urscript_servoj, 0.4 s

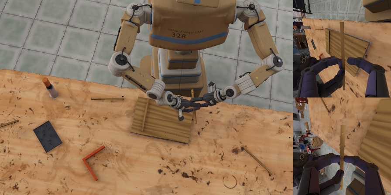R joints 99 22 -106 86 -33 21 -103, 460 5 131, 2 71 -70, -1 -70 -71, 5, tips 0 -12 130, 0 10 130. L joints 80 22 -71 88 -63 8 63, 433 -5 132, 0 -71 -71, 0 71 -71, 22, tips 0 20 130, 0 -18 130. Torso joints 415. Base. Camera 1013 -307 1742, -36 4 -93, 5 100 2
servoj([1.7275, 0.3827, -1.8453, 1.5071, -0.5726, 0.3693, -1.7994]) # right
rq_move(244) # right
set_thumb([0.000, -0.012, 0.130]) # right
set_index([0.000, 0.010, 0.130]) # right
servoj([1.3916, 0.3889, -1.2365, 1.5342, -1.1067, 0.1348, 1.1030]) # left
rq_move(211) # left
set_thumb([0.000, 0.020, 0.130]) # left
set_index([0.000, -0.018, 0.130]) # left
set_torso([0.415])
set_base([0.000, 0.000, 0.0000])

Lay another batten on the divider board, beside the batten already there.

rq_move(255) # right
set_thumb([0.000, -0.009, 0.128]) # right
set_index([0.000, 0.007, 0.128]) # right
servoj([1.4096, 0.4218, -1.2172, 1.5595, -1.1319, 0.1583, 1.1144]) # left
rq_move(210) # left
set_index([0.000, -0.019, 0.130]) # left
